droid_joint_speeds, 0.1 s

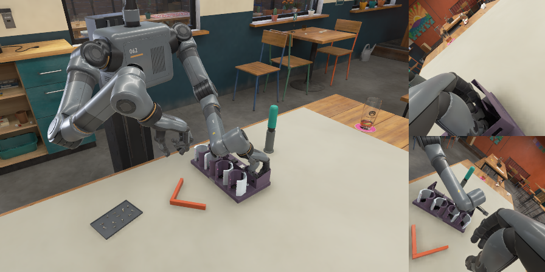R joints 27 45 2 109 82 -100 -34, 540 -261 294, 0 1 -100, 34 94 1, 23, tips 17 27 123, 25 66 125, 6 66 125, -13 40 67. L joints 44 -1 -41 49 -5 -97 115, 629 85 34, 1 0 -100, -31 -95 0, 24, tips 18 -26 123, 25 -66 125, 6 -67 124, -14 -43 56. Torso joints 683. Base. Camera 1042 -695 731, -57 64 -51, 75 66 -1

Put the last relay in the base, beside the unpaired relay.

[-0.01, 0.00, 0.01, 0.02, 0.01, 0.00, 0.00, 0.76, 0.000, 0.000, 0.000, 0.000, 0.000, 0.000, 0.000, 0.000, 0.000, 0.000, 0.000, 0.000, -0.02, 0.03, 0.03, 0.15, -0.03, -0.11, -0.04, 0.76, 0.000, 0.000, 0.000, 0.000, 0.000, 0.000, 0.000, 0.000, 0.000, 0.000, 0.000, 0.000, 0.000, 0.000, 0.000, 0.00]
